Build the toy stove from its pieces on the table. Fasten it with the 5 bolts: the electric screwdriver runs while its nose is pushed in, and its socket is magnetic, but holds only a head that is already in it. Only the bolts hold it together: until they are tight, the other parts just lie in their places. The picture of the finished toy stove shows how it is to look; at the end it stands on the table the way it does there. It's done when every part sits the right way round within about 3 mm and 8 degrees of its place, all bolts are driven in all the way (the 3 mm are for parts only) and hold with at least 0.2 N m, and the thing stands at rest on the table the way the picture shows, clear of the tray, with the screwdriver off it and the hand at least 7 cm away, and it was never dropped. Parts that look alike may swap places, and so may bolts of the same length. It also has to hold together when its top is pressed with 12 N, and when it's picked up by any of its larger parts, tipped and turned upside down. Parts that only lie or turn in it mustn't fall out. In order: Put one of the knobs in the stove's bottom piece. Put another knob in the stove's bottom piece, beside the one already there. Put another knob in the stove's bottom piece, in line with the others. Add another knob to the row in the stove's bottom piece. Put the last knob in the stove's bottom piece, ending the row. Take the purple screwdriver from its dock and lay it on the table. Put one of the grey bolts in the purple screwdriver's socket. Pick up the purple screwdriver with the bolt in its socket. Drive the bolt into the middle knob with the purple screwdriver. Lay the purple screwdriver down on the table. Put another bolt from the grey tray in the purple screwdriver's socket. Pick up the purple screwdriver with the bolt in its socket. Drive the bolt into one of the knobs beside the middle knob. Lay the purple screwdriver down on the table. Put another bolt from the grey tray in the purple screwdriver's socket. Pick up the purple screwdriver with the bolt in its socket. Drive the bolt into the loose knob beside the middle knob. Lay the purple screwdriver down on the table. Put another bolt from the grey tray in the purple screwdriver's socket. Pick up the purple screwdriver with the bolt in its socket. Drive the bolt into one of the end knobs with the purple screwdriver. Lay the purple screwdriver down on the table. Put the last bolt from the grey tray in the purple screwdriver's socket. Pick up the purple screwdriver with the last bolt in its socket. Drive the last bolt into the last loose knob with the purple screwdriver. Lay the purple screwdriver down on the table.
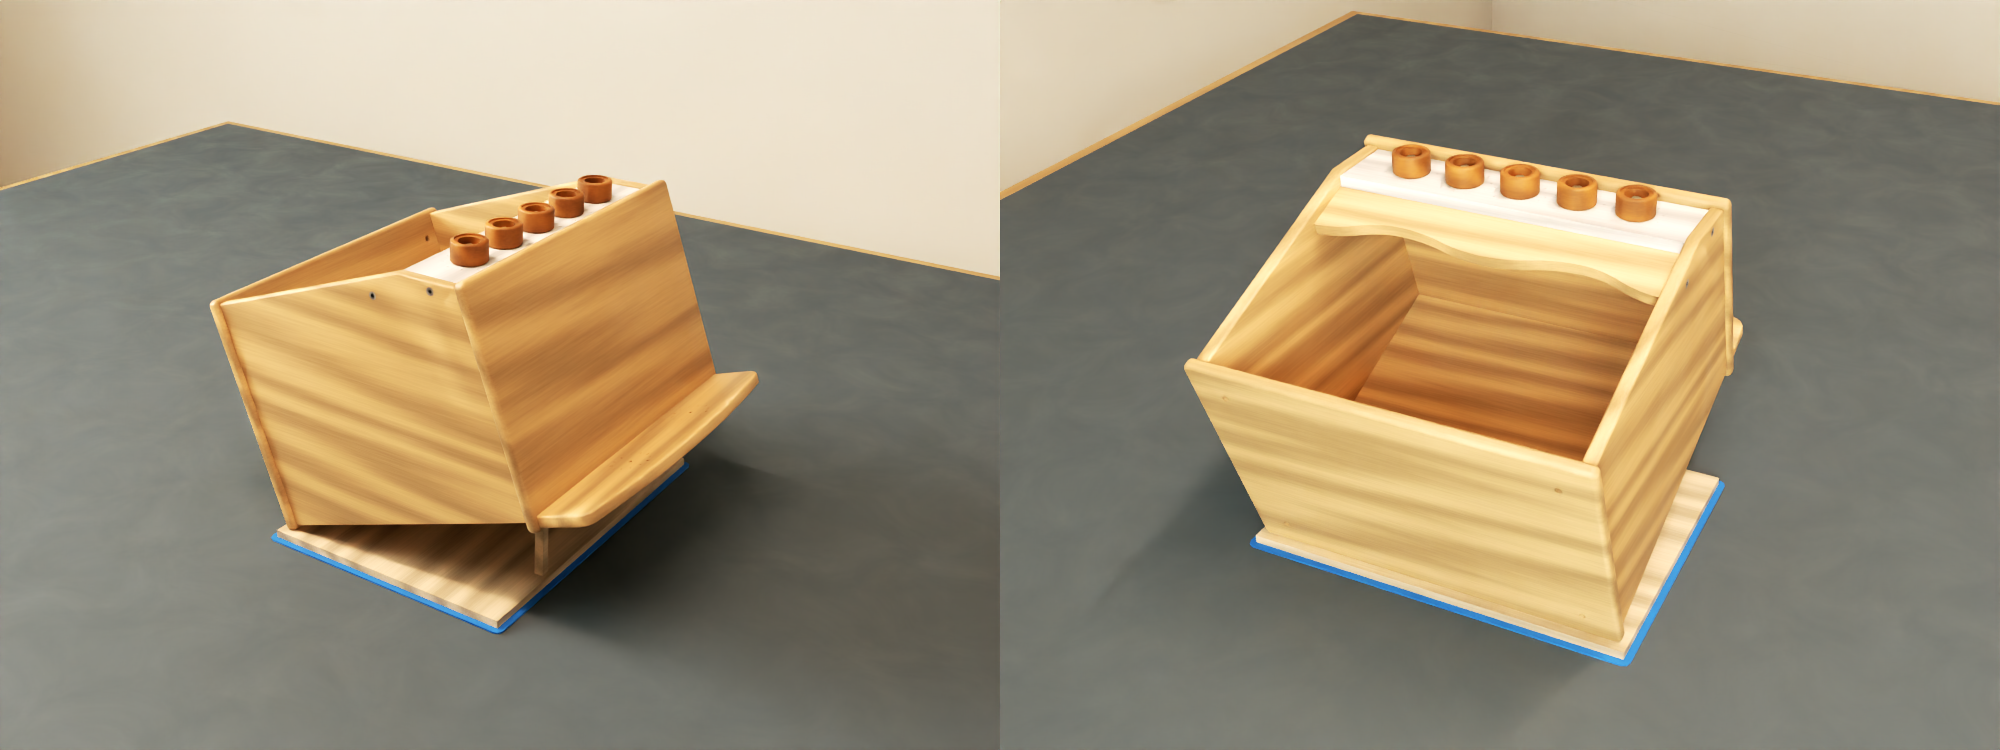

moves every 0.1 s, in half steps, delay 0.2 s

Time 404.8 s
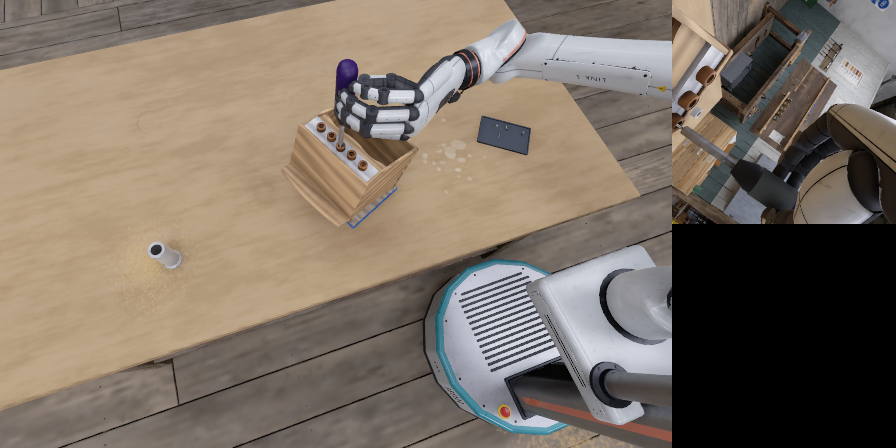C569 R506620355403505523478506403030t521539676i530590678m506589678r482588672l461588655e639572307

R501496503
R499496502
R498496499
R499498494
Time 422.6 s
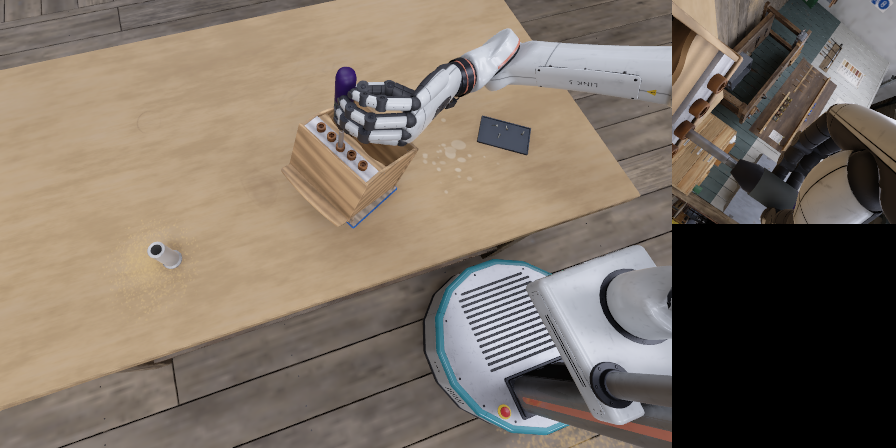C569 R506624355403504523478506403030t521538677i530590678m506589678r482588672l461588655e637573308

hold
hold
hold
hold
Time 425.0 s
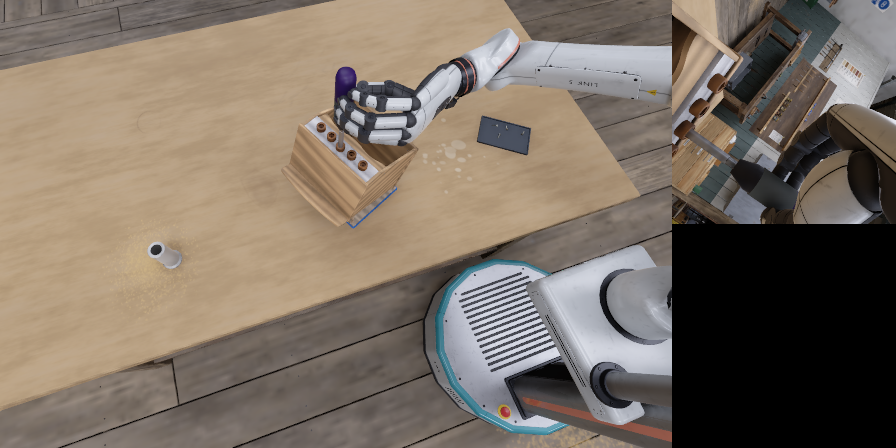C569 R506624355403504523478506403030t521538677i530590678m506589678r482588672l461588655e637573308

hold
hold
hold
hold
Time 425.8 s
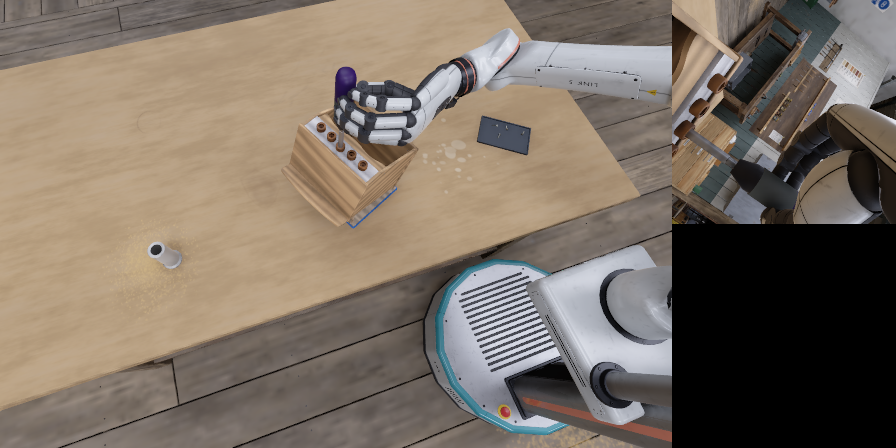C569 R506624355403504523478506403030t521538677i530590678m506589678r482588672l461588655e637573308

R506484499
R506468499
R510450499
R524448499506494494500t501527492r501499500
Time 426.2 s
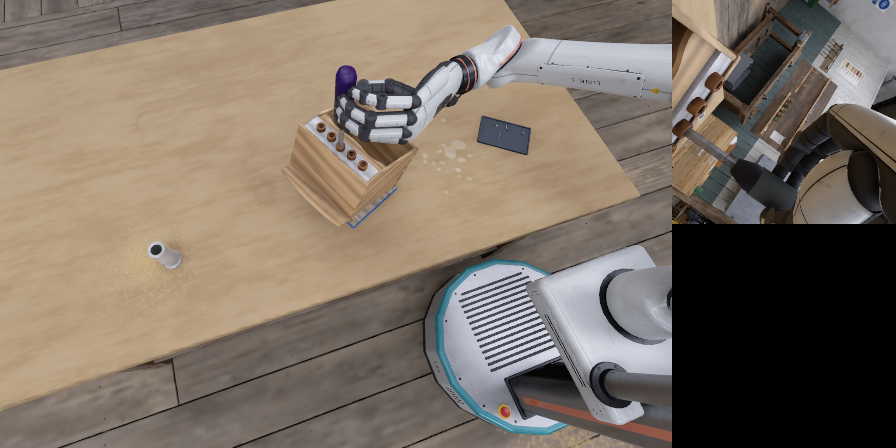C569 R506623355403506523478506403030t523538677i531590678m506589678r482588671l461588655e638572307

R540466499511486486500
R556486502518478478500t500527492i499483494
R567506502525472471500r500498500
R576524503529468466500
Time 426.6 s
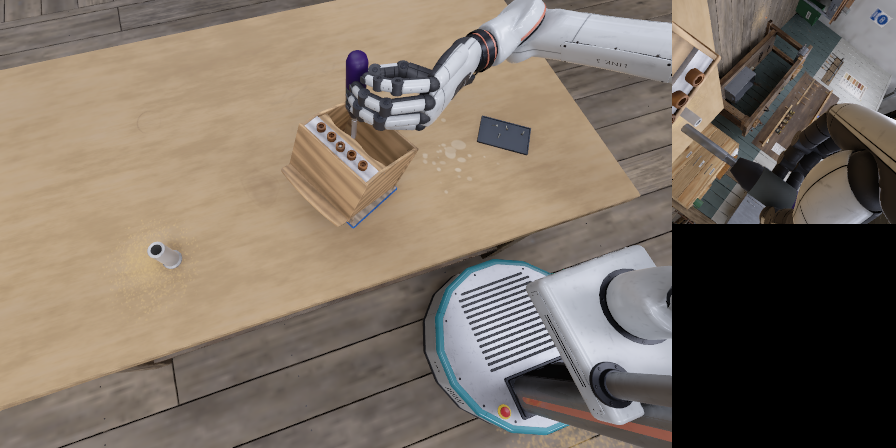C569 R512614355402511516485513402030t523539676i531590678m506589678r483589672l461588655e641570305

R579534502531464463500
R577544501530462460500r500497499
R577552501531462458500
R574554502532464461500
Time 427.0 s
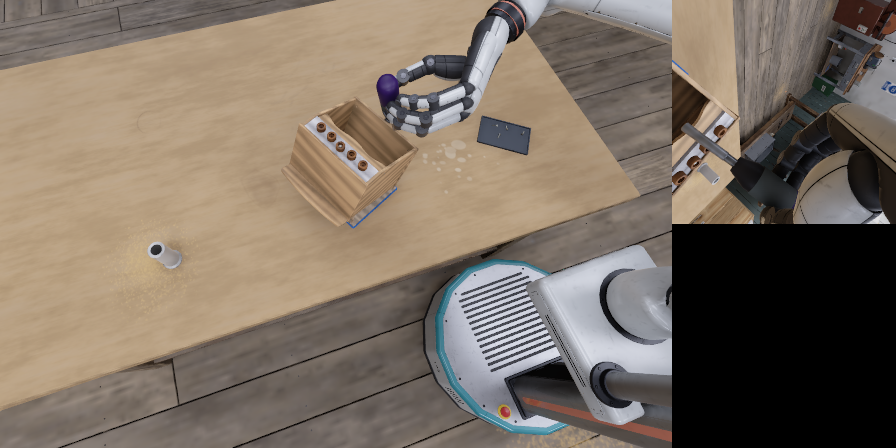C569 R528620356406533497515535408030t523539676i531590678m506590678r482589672l461588655e643570307

R571556500532464461500m500493497
R572562498531464458500
R570562497530466460500t500526492
R567566495530466460500
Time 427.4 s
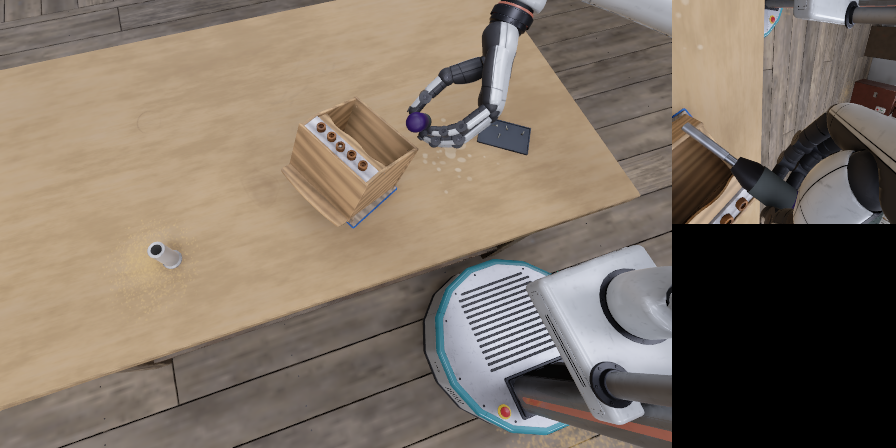C569 R544633356421560485550547427029t523539676i531590678m506589678r482588672l461588655e641572309

R566568492529466462500
R565570491529466462500
R566572492528466463500
R564574493528468463500
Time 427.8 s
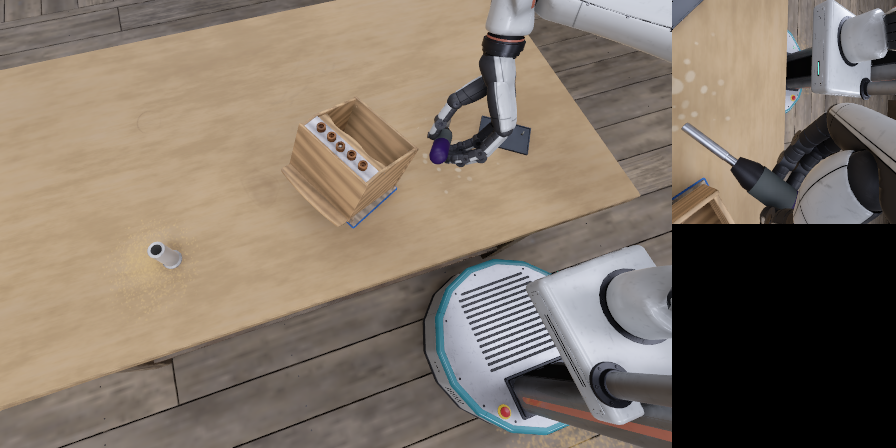C569 R558648355444582485577544454029t523539676i531590678m506589678r482588672l461588655e638571306

R561576493527470465500
R559578492526472467500
R557584491524474470500t500526492
R553588491521476473500
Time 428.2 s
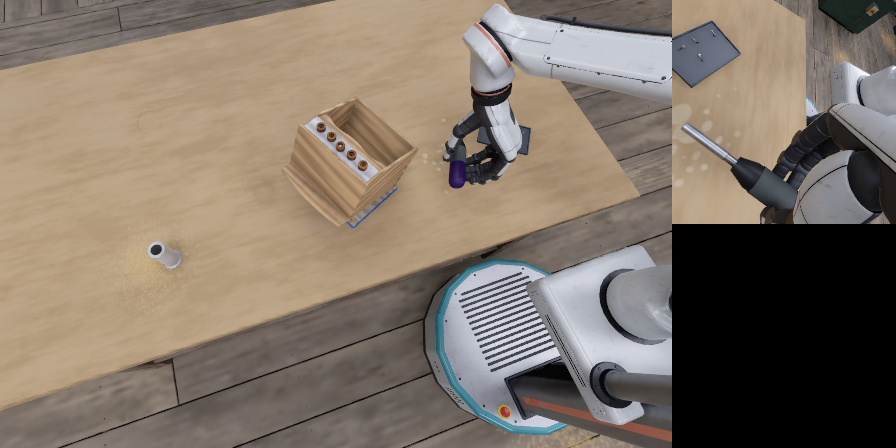C569 R571664354469595493594530481029t522539676i531590678m506589678r482588672l461588655e637570301

R548588492519480477500
R538582493513486482500
R528572494506492490500t500526492
R515554498503496495500
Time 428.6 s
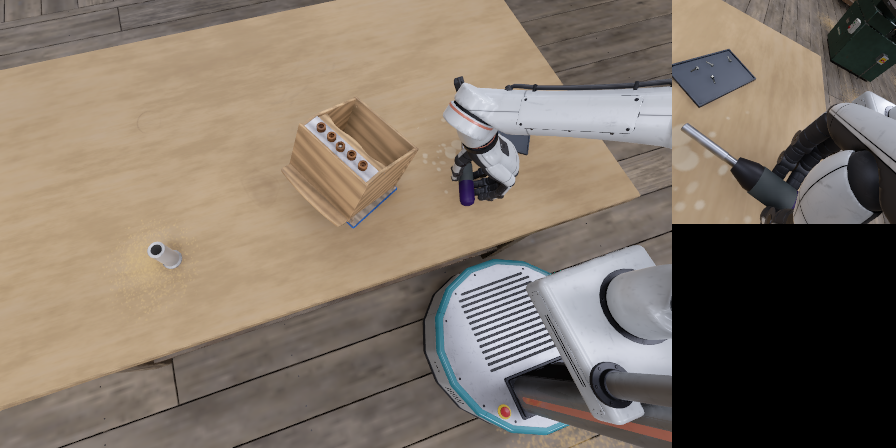C569 R581682353484599503599516499029t522539676i531590678m506589678r482588672l461588655e634571298

R507536500r501497499
R504522498500500500500
R504512498
R503506499
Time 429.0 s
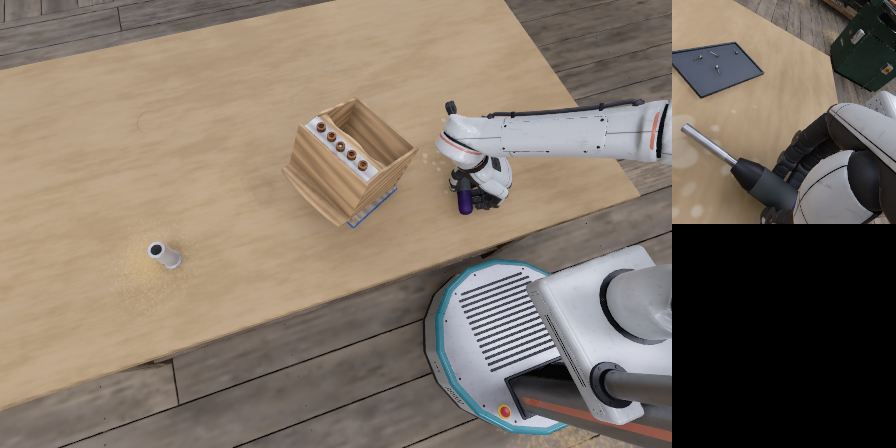C569 R584696353489599506599510504029t522539676i531590678m506589678r483588672l461588655e629574300

hold
hold
hold
hold
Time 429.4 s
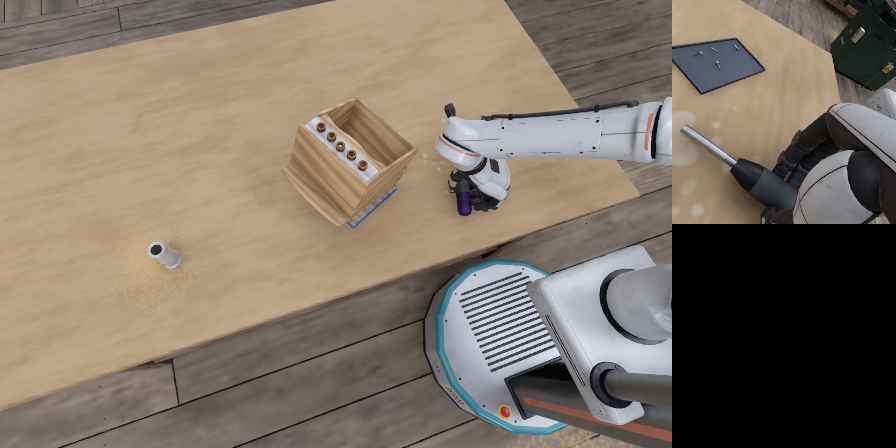C569 R584697353489599506599511503029t522539676i531590678m506589678r483588672l461588655e628574300

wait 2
R503500499t500520494i499487496m500495498r500498499
Rt500507499i499496499m500498500r500499500
R503498499t500499500i500501500m500501500r500501500
Rt500499500i500501500l500502500
Rt500499500i500502500m500502500r500502500l500503500
Rt500499500i500502500m500503500r500503500l500503500
Rt500495500i500506500m500507500r500508500l500507500
Ri500506500m500507500r500508501l500512500
Rt499498500r500506501
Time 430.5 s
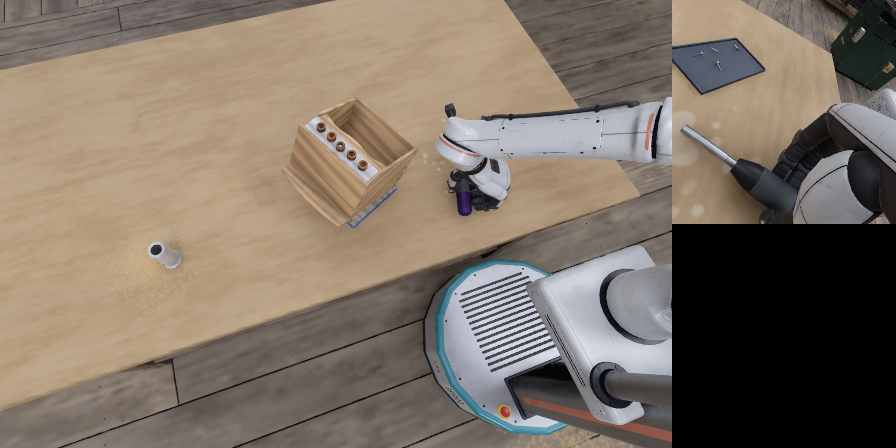C569 R584697353489599506599511503035t522536677i530593678m506592678r483591672l461590655e628574300

hold
Rt499500500i499502500m500502500r500503500l500504500
R501496498t500498500i499503500m500503500r500504500l500504500
R501494498t500499500r500503500l500502500
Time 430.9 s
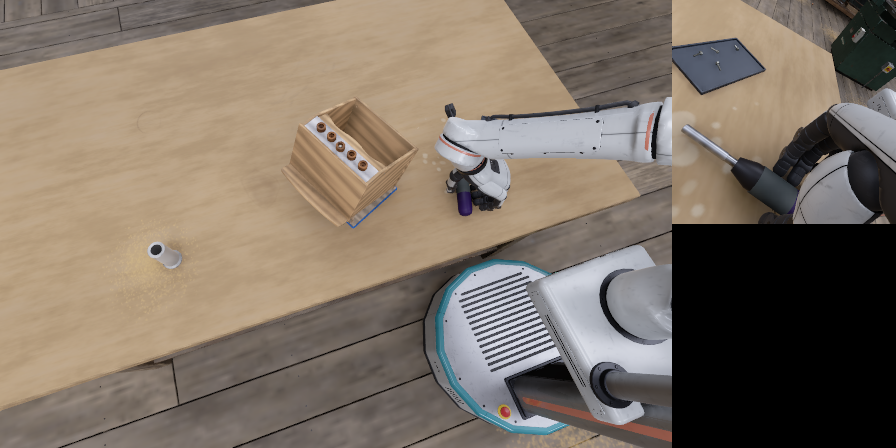C569 R584697353489599506599511503045t521533677i530599678m506599678r483599673l461602655e628574300

R503488499t500496500i500505500m500505500r500505500l500504500
R503482499t500496500
R502470501
R500460500
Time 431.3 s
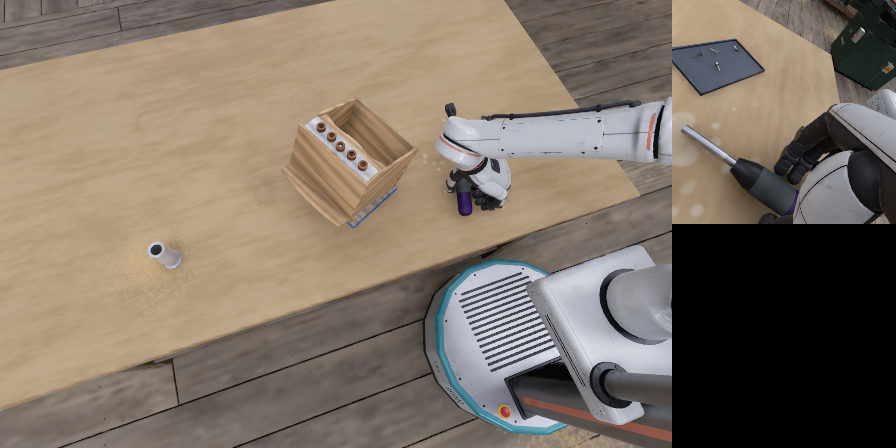C569 R584696353489599506599511503050t521531677i530603678m506603678r483603673l460606655e629574300

R503456499
R504458498
R503472499
hold
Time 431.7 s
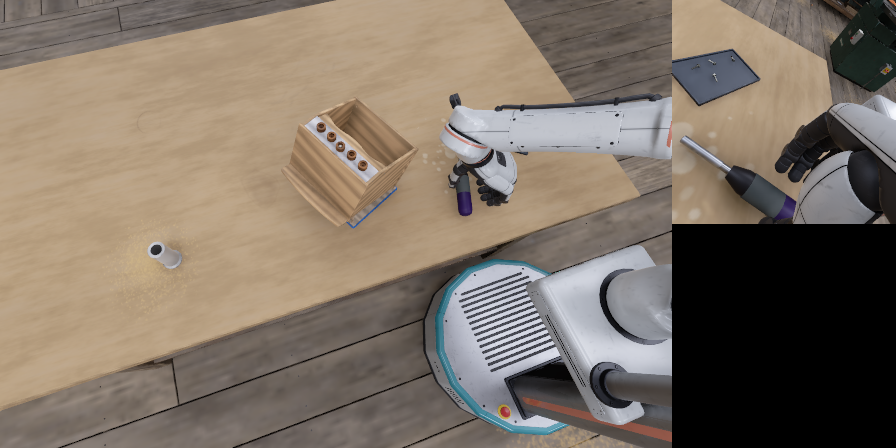C569 R584689353489599506599511504056t521528677i530605678m506605678r483606673l460608655e632571298

hold
hold
hold
hold
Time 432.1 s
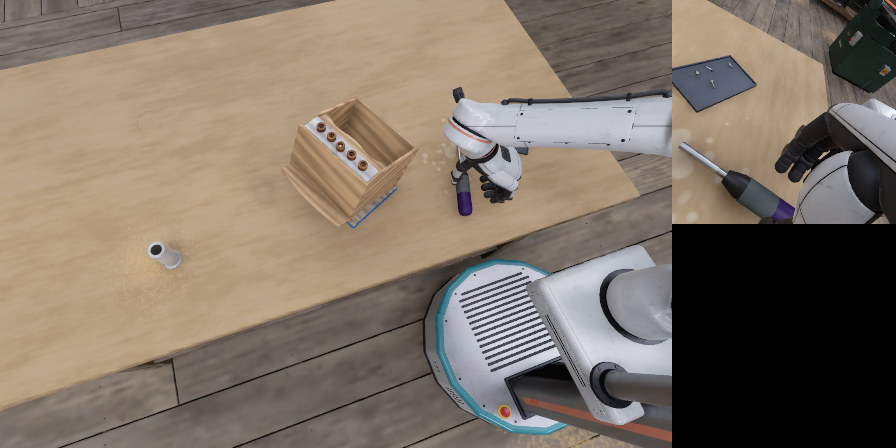C569 R584685353489599506599511503056t521528677i530605678m506605678r483606673l460608655e633571297

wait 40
Rt500498501i500503501m500498499
Rt500488502i498514502m500482490r500490497l501498500
Rt500473502i495526502m501465467r501468479l505476493
Rt501469500i493535498m503461442r502455450l508455473
Rt500471497i494523497m503477447r503465434l508453443
Rt500483496i497514496m501493470r501486449l504476441
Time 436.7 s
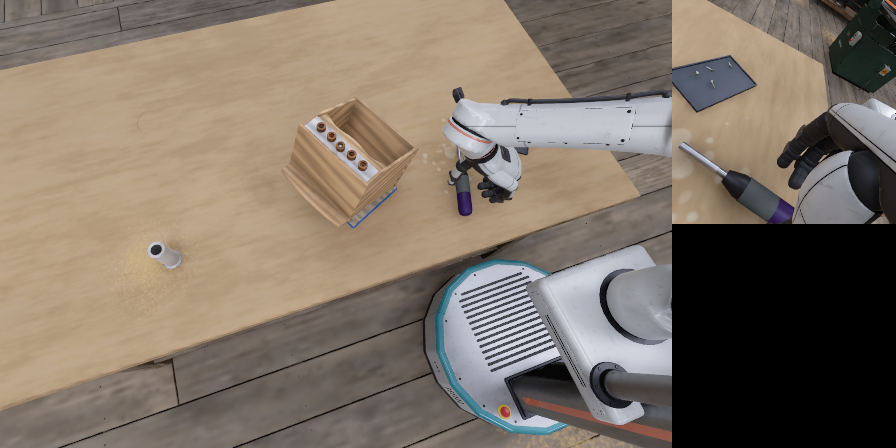C569 R584685353489599506599511503063t521520678i528616680m506592671r483599670l461606655e633571297

Rm500498490r501499475l501495463
Rm500501493
Rr501500497l501500497
Rl501500498
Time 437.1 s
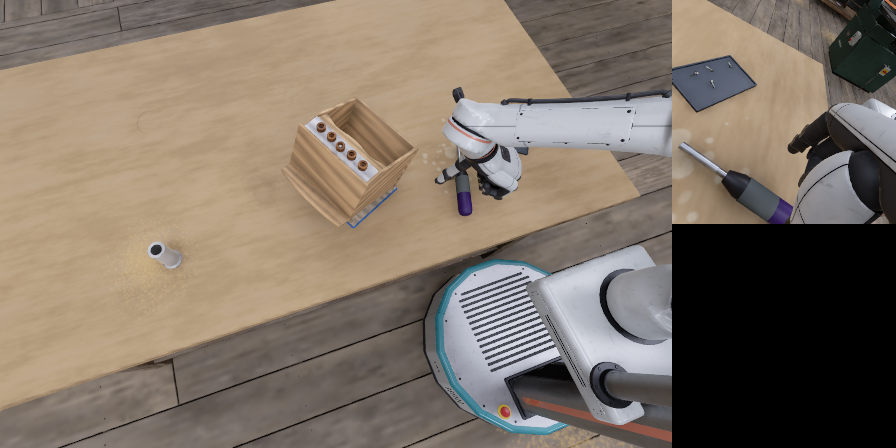C569 R584685353489599506599511503097t521485675i522647677m508561611r485557597l469555588e633571298

Rr500500499
Rl500500499
Rt501508502i500498501
R505492503500502500500t500514502i499492502
R509486508t500516501i499488502
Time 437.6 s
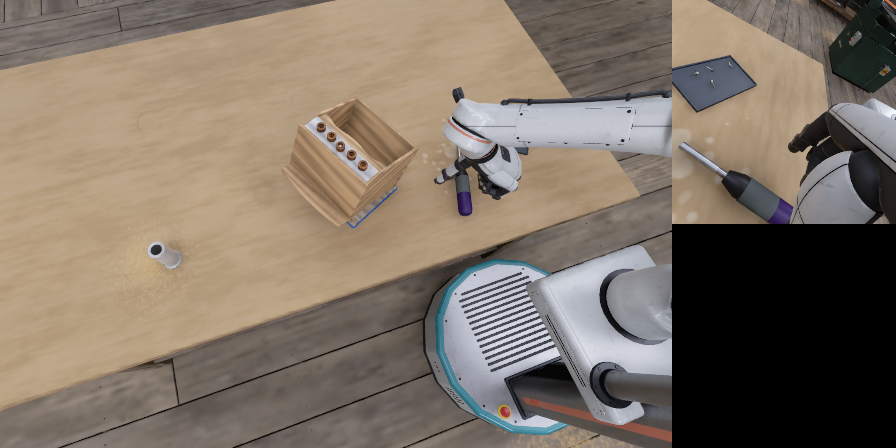C569 R584685353489599506599511503099t521485675i522648676m509562605r486557594l470555585e633571297

R514486516501504498500t500511500i500490500
R516490520501508498500t500509499i500495498
R520494524502512497500t500511500
R522496528502512497500t500513500i500495499
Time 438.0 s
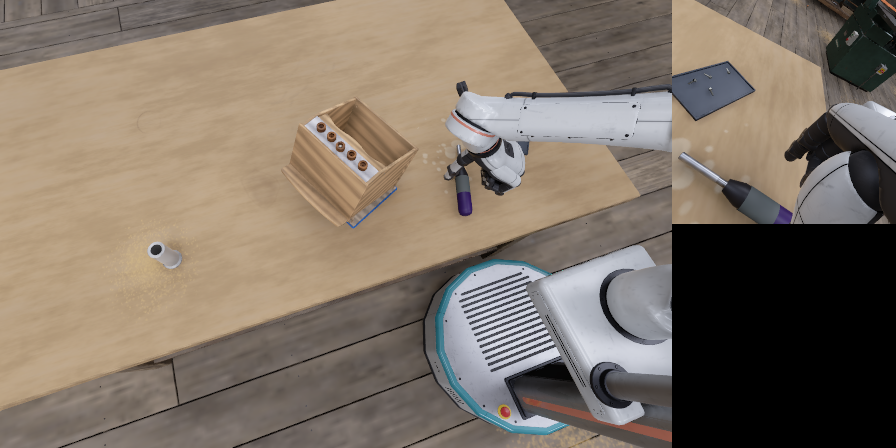C569 R586683355490599506599510501073t521503677i521632680m509562605r486557594l470555585e634570298

R526496530500514496500t500512500i500490500
R527496531502516494500t500509497i500487500
R529498533503516495500t500508493i500488500
R526500533503514495500t500509486i500488492
